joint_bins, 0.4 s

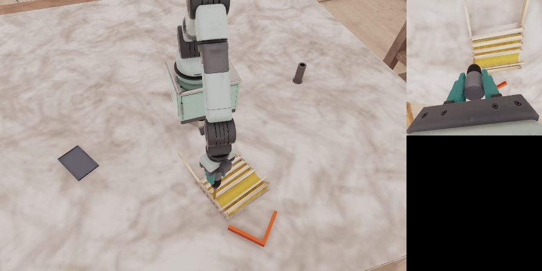R joints 8 34 -1 110 0 36 -29, 448 -95 195, -1 0 -100, -36 93 0, 36. Camera 901 -280 1010, -59 19 -78, 30 95 0

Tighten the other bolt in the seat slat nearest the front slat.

128 128 128 128 128 128 128 1
